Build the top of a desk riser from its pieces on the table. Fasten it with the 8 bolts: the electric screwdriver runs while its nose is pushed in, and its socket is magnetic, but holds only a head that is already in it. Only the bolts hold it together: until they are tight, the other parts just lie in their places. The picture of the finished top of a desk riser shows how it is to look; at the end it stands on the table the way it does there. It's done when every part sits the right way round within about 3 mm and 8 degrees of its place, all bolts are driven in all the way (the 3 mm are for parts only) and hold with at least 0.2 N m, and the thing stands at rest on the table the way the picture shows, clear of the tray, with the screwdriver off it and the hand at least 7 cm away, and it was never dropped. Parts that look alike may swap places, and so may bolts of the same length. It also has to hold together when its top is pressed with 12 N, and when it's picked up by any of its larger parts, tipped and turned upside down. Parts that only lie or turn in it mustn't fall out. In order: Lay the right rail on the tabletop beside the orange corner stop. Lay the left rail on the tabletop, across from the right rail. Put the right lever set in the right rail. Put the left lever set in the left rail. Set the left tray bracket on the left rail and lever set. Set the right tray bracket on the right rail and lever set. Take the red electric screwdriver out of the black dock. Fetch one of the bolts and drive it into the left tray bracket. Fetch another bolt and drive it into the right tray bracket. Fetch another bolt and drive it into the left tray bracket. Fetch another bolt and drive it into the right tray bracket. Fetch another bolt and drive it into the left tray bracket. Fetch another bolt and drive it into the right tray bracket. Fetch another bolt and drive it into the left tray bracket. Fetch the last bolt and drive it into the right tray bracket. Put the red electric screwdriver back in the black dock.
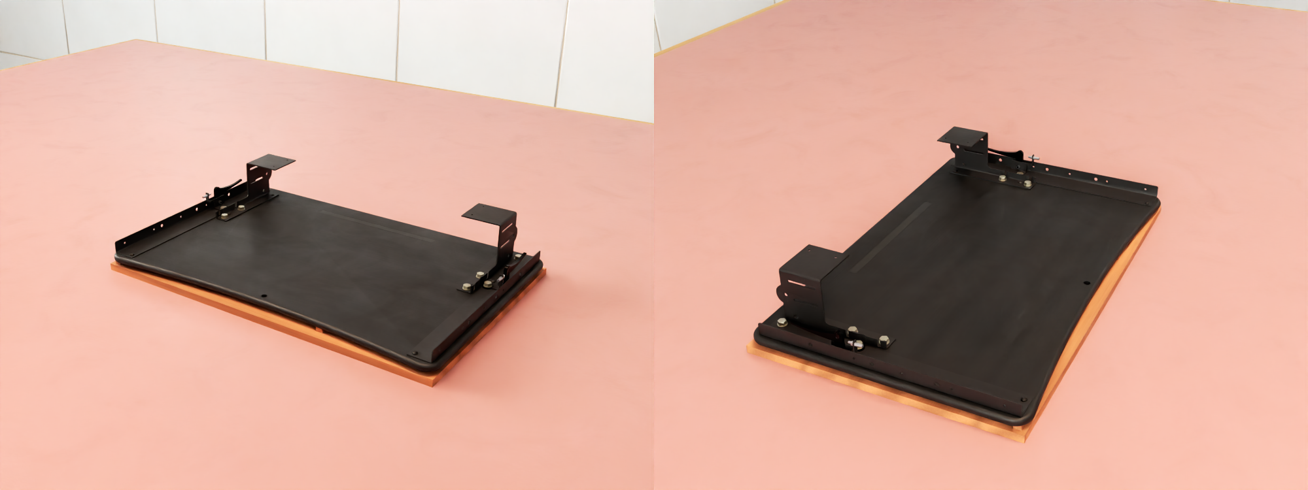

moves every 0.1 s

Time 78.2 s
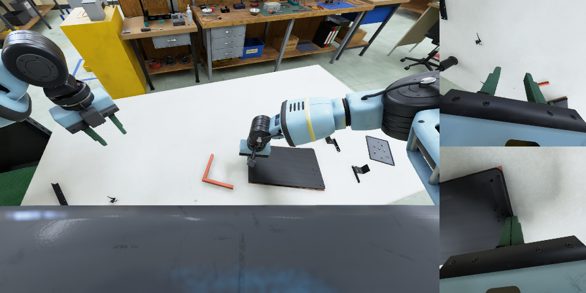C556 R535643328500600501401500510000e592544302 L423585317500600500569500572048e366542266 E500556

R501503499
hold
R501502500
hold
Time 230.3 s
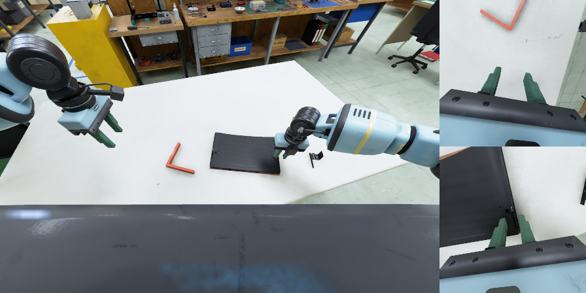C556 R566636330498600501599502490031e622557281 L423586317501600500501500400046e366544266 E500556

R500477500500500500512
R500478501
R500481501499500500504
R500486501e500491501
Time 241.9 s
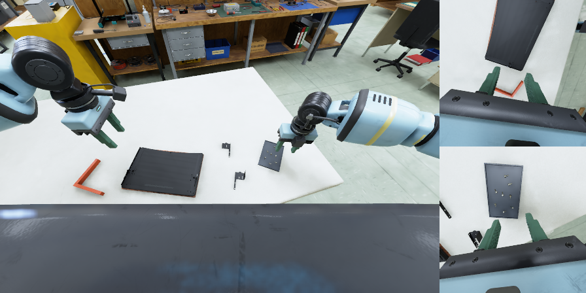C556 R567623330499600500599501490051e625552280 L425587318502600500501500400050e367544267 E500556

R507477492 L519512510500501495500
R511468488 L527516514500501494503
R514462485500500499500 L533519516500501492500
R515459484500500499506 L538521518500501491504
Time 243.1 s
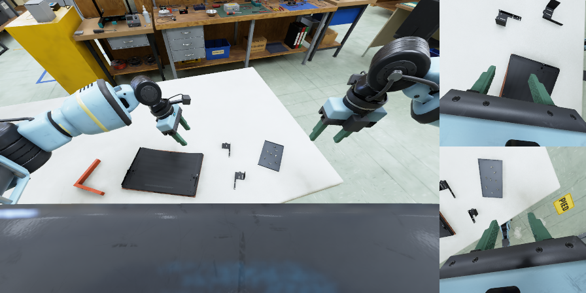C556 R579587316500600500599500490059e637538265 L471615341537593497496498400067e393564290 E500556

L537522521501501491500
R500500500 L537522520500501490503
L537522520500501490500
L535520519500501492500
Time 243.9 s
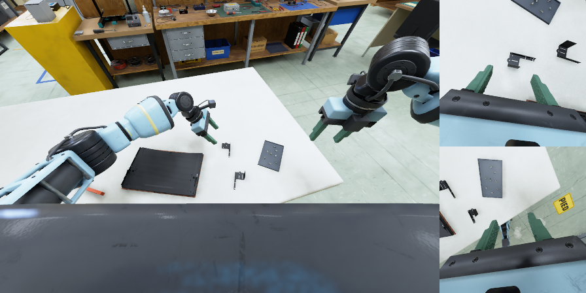C556 R579587316500600500599500490059e637538265 L498631355557582495493499400077e420576297 E500556

hold
hold
L500500500
hold
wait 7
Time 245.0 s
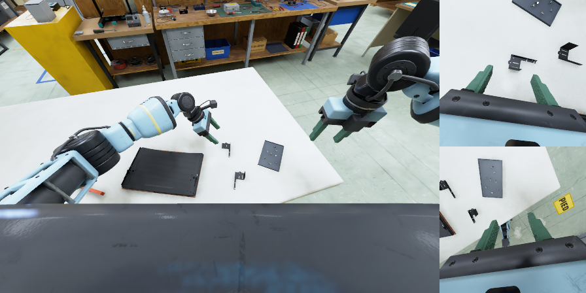C556 R579587316500600500599500490059e637538265 L499632355558581495493499400077e421577297 E500556

L500500500500500500497
L501502500500500500507
L502504500500500500491
L504509498e502501501
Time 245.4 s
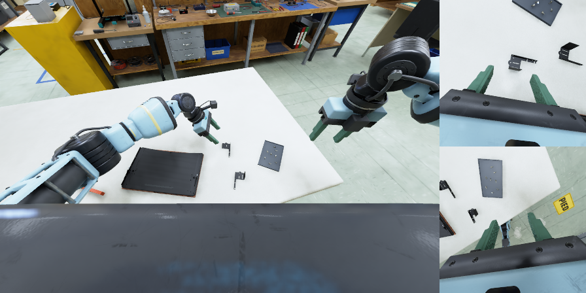C556 R579587316500600500599500490059e637538265 L499632356558581495493499400074e422577297 E500556

L507514497500501500485
L509518496
L510520496501500500495
L509519496
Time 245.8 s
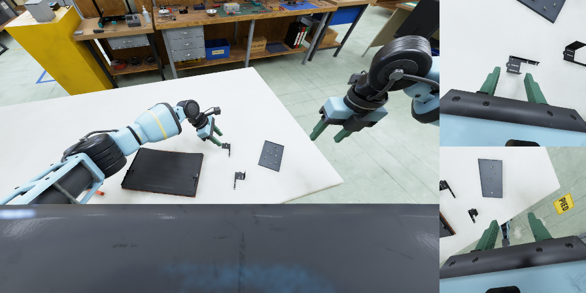C556 R579587316500600500599500490059e637538265 L503638354558581495492499400049e425580296 E500556

L508516497
L506512498
L504508499
L502505500
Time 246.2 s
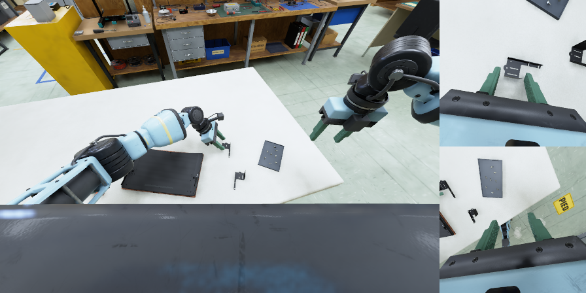C556 R579587316500600500599500490059e637538265 L506645353558581495492500400049e429582295 E500556

L501504500
L501502500
hold
L500500500500500500460
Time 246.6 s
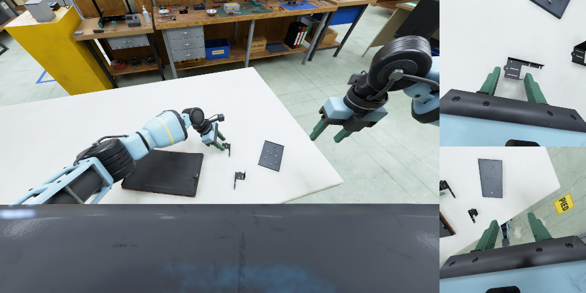C556 R579587316500600500599500490059e637538265 L506646353558581495492500400049e430582295 E500556

L500500500500500500460
L500500500500500500460
L500500500500500500490
L500500500500500500490
L500500500500500500490
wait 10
L500499500
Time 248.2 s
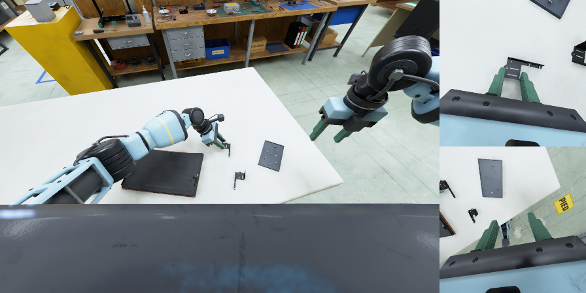C556 R579587316500600500599500490059e637538265 L506646353558581495492500400031e430582295 E500556

L500498500
L500495500
L500490500
L499482500
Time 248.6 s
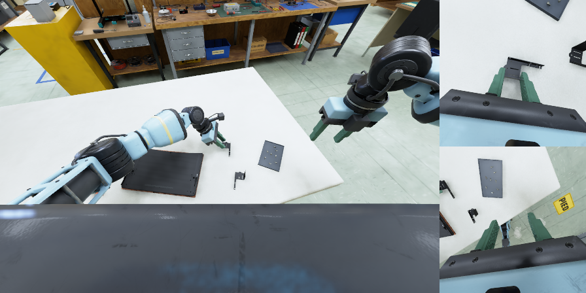C556 R579587316500600500599500490059e637538265 L506644353558581496492500400031e428582295 E500556

L499475501
L499470501
L500468500e490484506
L500469500
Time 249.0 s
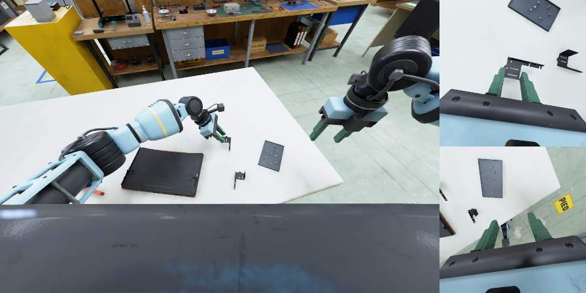C556 R579587316500600500599500490059e637538265 L506633353558581496493500400031e424576297 E500556

L500473500
L500480500
L500486500
L500493499
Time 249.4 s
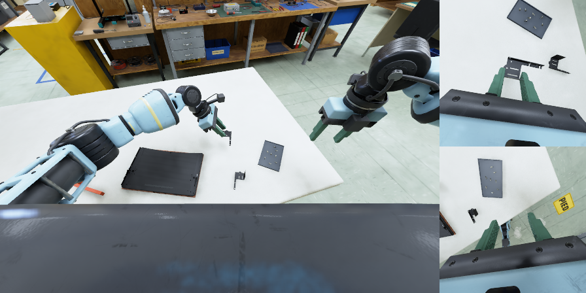C556 R579587316500600500599500490059e637538265 L506623353558582496492500400031e422573299 E500556

hold
L500500500
hold
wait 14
L500500499499500500500
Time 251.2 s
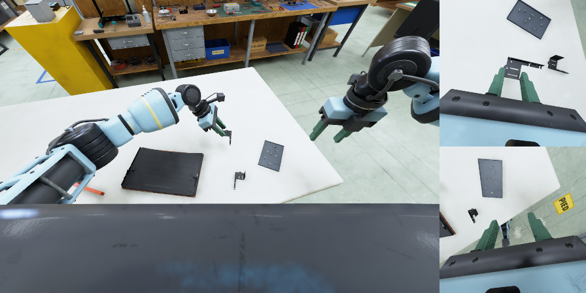C556 R579587316500600500599500490059e637538265 L506622353558581495492500400031e421572299 E500556

L498500497497498500500
L496501494494494500500
L493502491490490501500
L490502487487487501500
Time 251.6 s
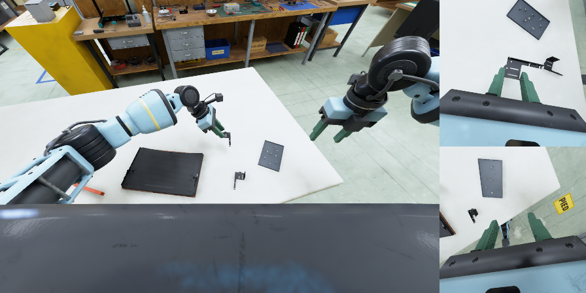C556 R579587316500600500599500490059e637538265 L505622351558581493499493400031e419573298 E500556

L487502484484484501500
L485503483481482502500
L485503483480481502500e483501494
L486503482481481502500
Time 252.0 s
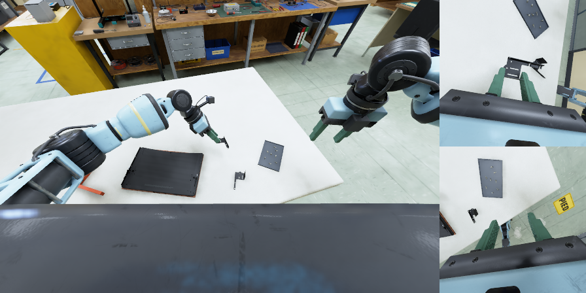C556 R579587316500600500599500490059e637538265 L498623343558580486527465411031e412574295 E500556

L487503482481481502500
L487504482481481502500
L487503482481481501500
L486503482481481501500
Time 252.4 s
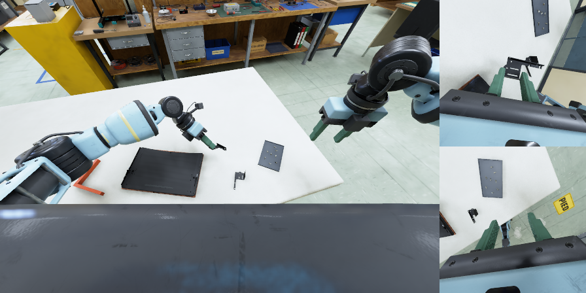C556 R579587316500600500599500490059e637538265 L492625335561577481552443436031e404576291 E500556

L485503483481481502500
L486503483480481502500
L487503483481481501500e482500488
L488503483481482501500
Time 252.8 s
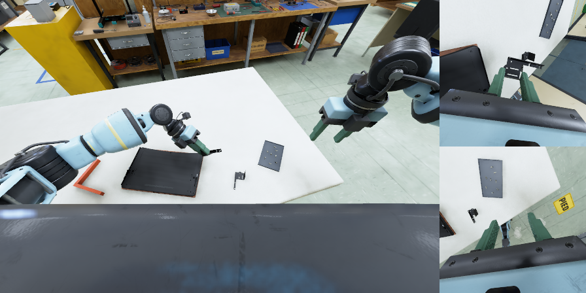C556 R579587316500600500599500490059e637538265 L487626328564573478566432468031e396577285 E500556

L488502484481482502500
L487503483481481502500
L487503483481481502500
L487502483481481501500
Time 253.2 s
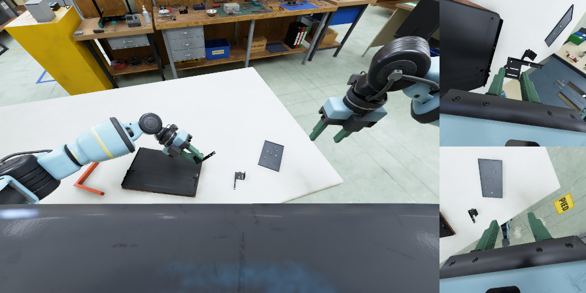C556 R579587316500600500599500490059e637538265 L480627320570568476572432514031e388578279 E500556

L487502483481481501500
L487502484481481502500
L487503484481481502500
L486504484481481502500
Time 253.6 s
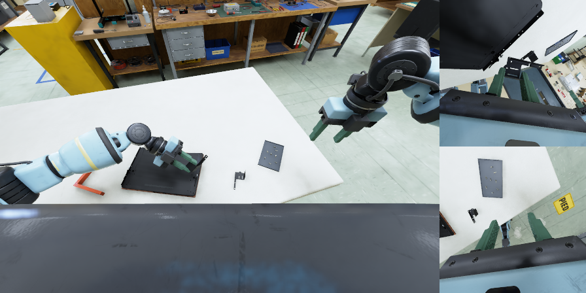C556 R579587316500600500599500490059e637538265 L475628314574564478565441548031e380578271 E500556

L486504484481481502500e482493483
L486503484481482501500
L485502484481481501500
L485502484481481502500
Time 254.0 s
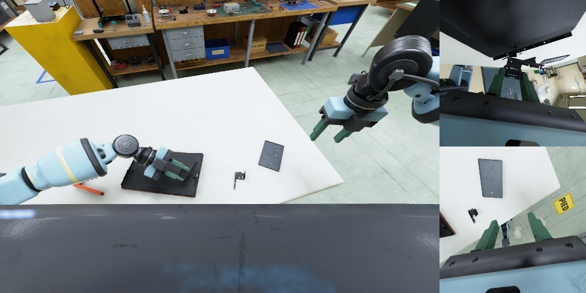C556 R579587316500600500599500490059e637538265 L469630306578560482547462580031e373574262 E500556

L486504484481482502500
L487504485482482501500
L489504487484484501500
L491503490487487501500
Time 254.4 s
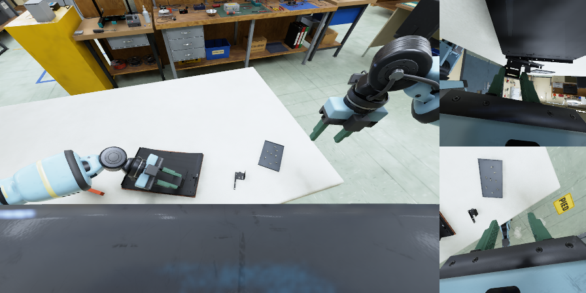C556 R579587316500600500599500490059e637538265 L462631299581557489520491598031e367571255 E500556

L494502493491491501500
L496501496495495501500
L498500498
L499500499
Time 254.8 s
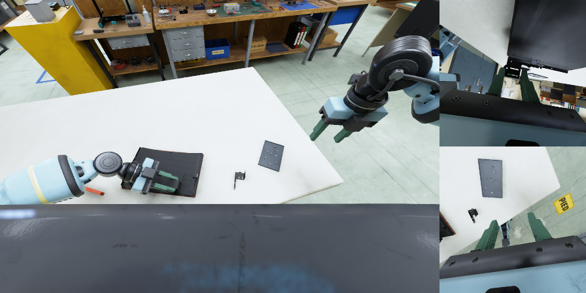C556 R579587316500600500599500490059e637538265 L460632297581557491511501599031e365569252 E500556

hold
hold
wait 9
L502500501
L505501501
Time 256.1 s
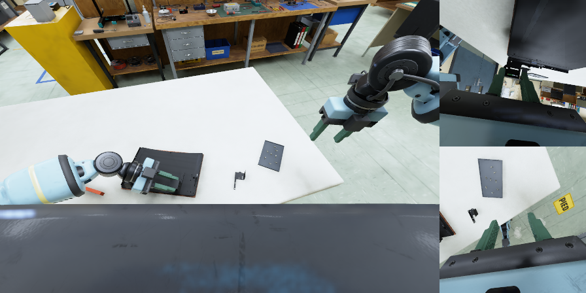C556 R579587316500600500599500490059e637538265 L460632297581557491511500599031e365569252 E500556

L509502502
L513503504
L513504504
L512505503500499500500
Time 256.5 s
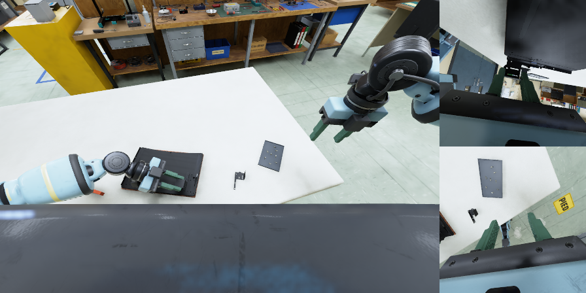C556 R579587316500600500599500490059e637538265 L466633298581557491511501599031e368572255 E500556

L508506502
L505506501
L503505500
L501503500
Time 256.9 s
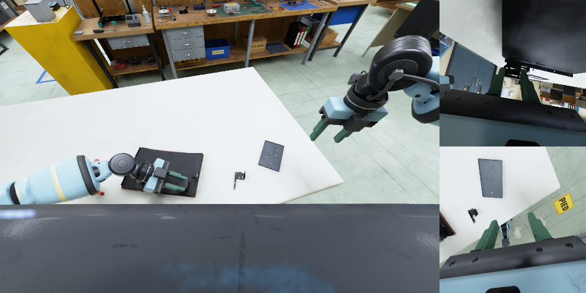C556 R579587316500600500599500490059e637538265 L468636299581557491510501599031e370574257 E500556

L500502500
hold
L501501500
hold
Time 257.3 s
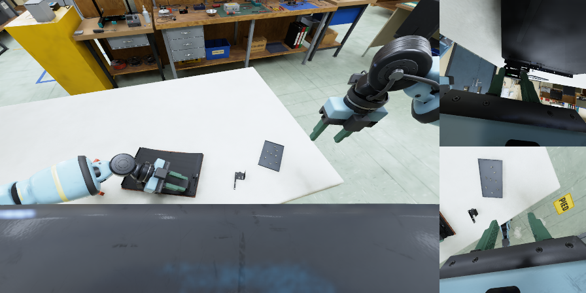C556 R579587316500600500599500490059e637538265 L468636299581557491510501599031e370575257 E500556

L500500500
hold
hold
L500500500500500500508
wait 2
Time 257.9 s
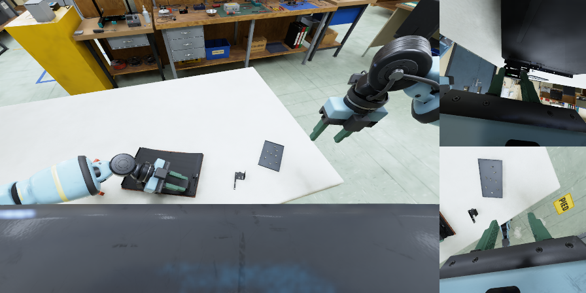C556 R579587316500600500599500490059e637538265 L468636299581557491510501599032e370575257 E500556

hold
L500501500500500500508
hold
L500502499
hold
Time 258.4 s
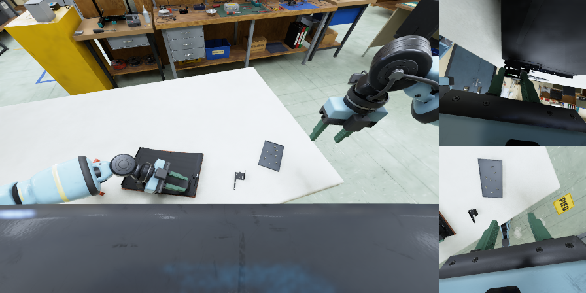C556 R579587316500600500599500490059e637538265 L468637299581557491510500599032e370575257 E500556

L500501500
L500501501e501498503
hold
hold
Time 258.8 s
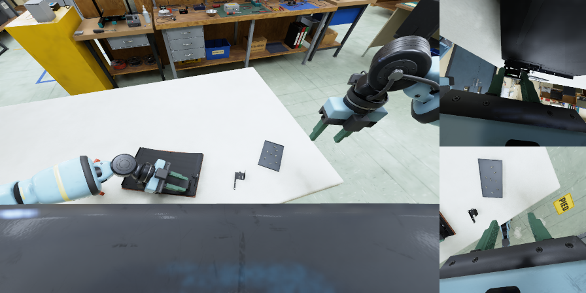C556 R579587316500600500599500490059e637538265 L468637299581557491511501599032e370575257 E500556

L499501500500500500500
hold
L500500500
hold
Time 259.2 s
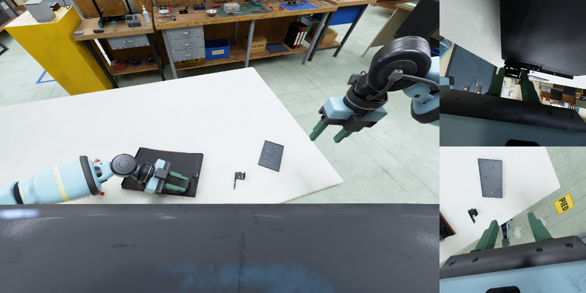C556 R579587316500600500599500490059e637538265 L468637299582557491511501599032e370575257 E500556

hold
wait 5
L500500500500500500515
hold
L500499500500500500497
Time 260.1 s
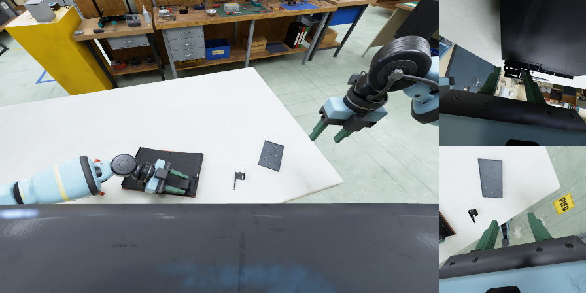C556 R579587316500600500599500490059e637538265 L468637299582557491511501599046e370575257 E500556

L500499500500500500497
L500499500500500500497
L500500500
hold
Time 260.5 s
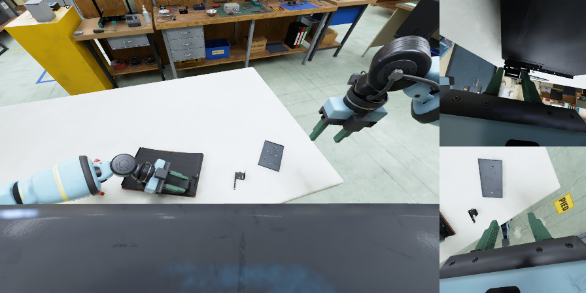C556 R579587316500600500599500490059e637538265 L468637299581557491511501599037e370575257 E500556

L500500500500500500497
hold
hold
L500500500500500500504
hold
L500500500500500500506
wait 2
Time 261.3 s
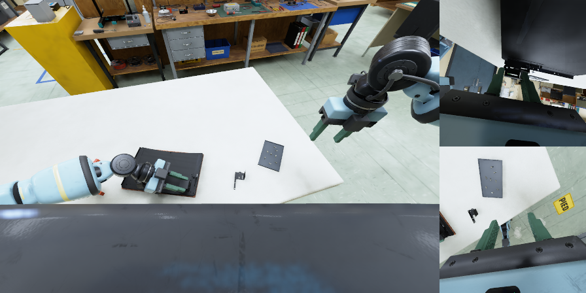C556 R579587316500600500599500490059e637538265 L468637299581557491511501599038e370575257 E500556

hold
hold
hold
L499499500500500500503
L497496501
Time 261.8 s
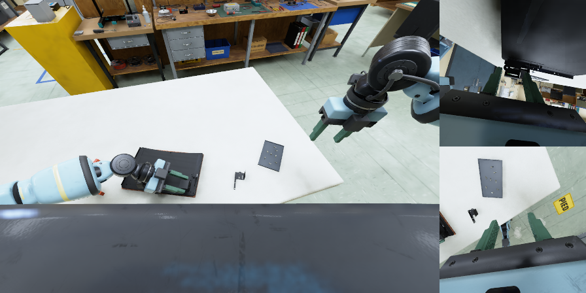C556 R579587316500600500599500490059e637538265 L468637299581557491511501599043e370575257 E500556

L495492501500500500513
L493488501
L491483501500500500516
L491479500
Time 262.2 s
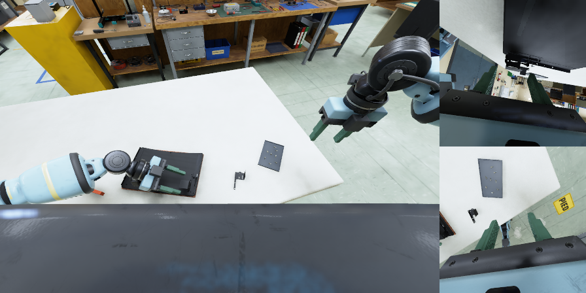C556 R579587316500600500599500490059e637538265 L465632299581557491511501599070e368571256 E500556

L493477500500500500508
L496481501
L499487500
L500492500
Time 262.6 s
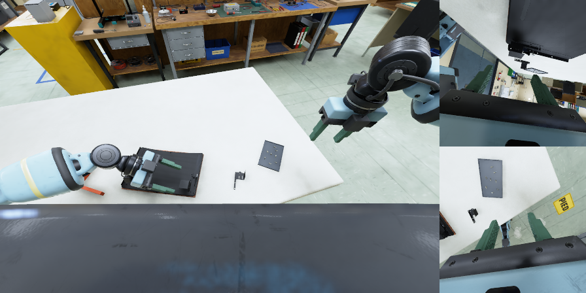C556 R579587316500600500599500490059e637538265 L463624299581557491511501599078e365567254 E500556

hold
hold
hold
hold
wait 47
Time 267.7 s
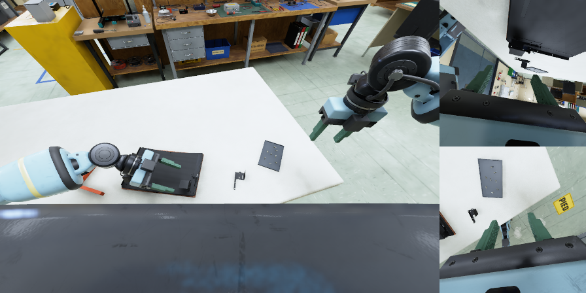C556 R579587316500600500599500490059e637538265 L463623299581557491511501599078e365567254 E500556

B499502500
B497508500
B495514500
B493520500
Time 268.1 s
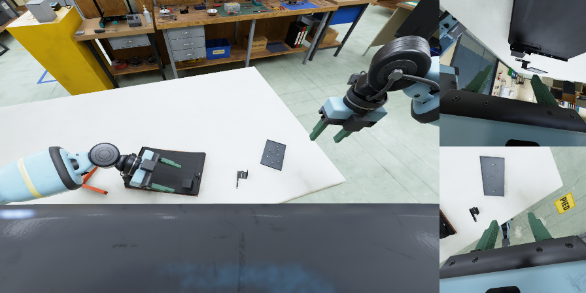C556 R579587316500600500599500490059e637538265 L463623299581557491511501599078e366567254 E500556

B491525500
B489529500
B489532500
B488533500
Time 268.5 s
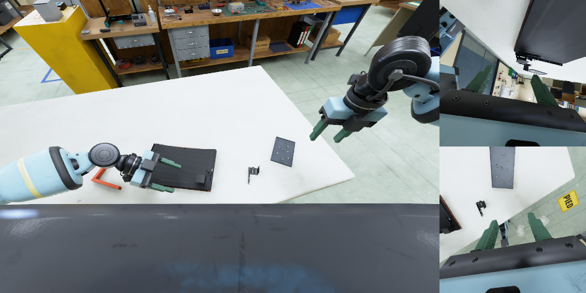C556 R579587316500600500599500490059e638538266 L463623299581557491511501599078e367567255 E500556

B488534500
B488533500
B488531499
B489529499
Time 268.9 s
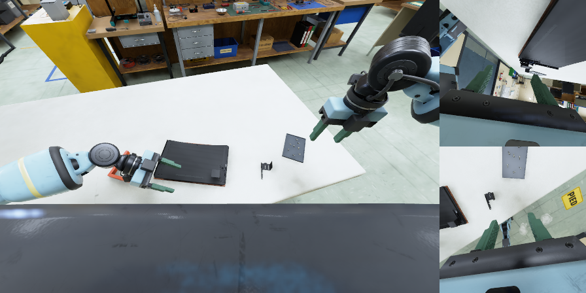C556 R579587316500600500599500490059e639538266 L463623299581557491511501599078e367567255 E500556

B491525500
B493519500
B495514500
B497508500
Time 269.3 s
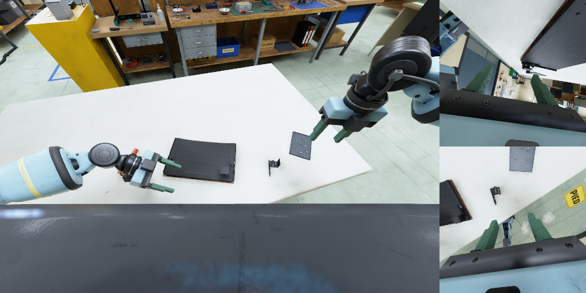C556 R579587316500600500599500490059e637538265 L463623299582557491511500599078e365567254 E500556

hold
hold
hold
hold
